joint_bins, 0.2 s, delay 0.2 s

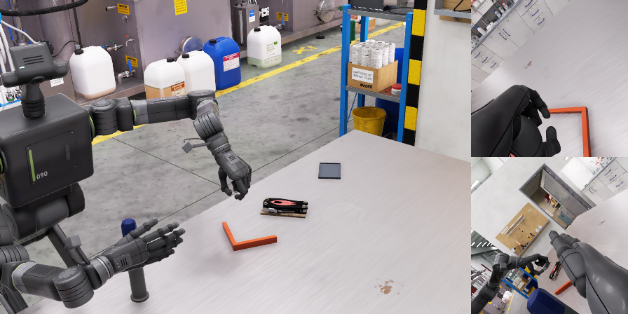R joints 65 12 -19 54 116 -83 12, 587 -34 217, -63 78 3, 78 62 10, 30, tips 55 104 75, 27 144 97, 4 153 102, -18 145 97, -40 122 86. L joints 96 64 -78 106 66 -71 44, 561 310 134, 0 0 -100, -100 0 0, 6, tips 18 -32 106, 18 -62 108, 7 -43 74, -10 -40 66, -21 -39 59. Torso joints 180. Base. Camera 1624 -690 973, -65 62 -44, 71 70 -5

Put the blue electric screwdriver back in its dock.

done
